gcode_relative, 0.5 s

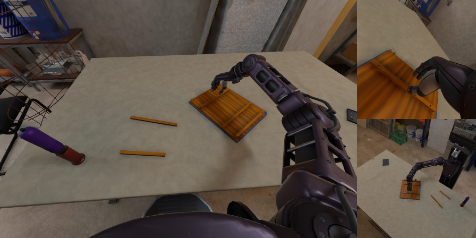R 612 -246 65, -3 6 -100, 80 60 1, 26, tips 12 20 105, 17 59 106, 3 59 105, -11 60 102, -23 61 91. Base. Head -4 53. Camera 126 -8 480, 61 -4 -79, -8 -100 0

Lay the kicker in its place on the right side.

G91 G1 X-24.4 Y32.2 Z14.1 A0.0 B-0.4 C12.4 S30.0
M100 (thumb) -0.1 -2.5 -0.1
M100 (index) 0.0 2.8 0.0
M100 (middle) 0.9 2.5 0.1
M100 (ring) 0.0 1.7 0.0
M100 (little) -0.1 2.6 0.0
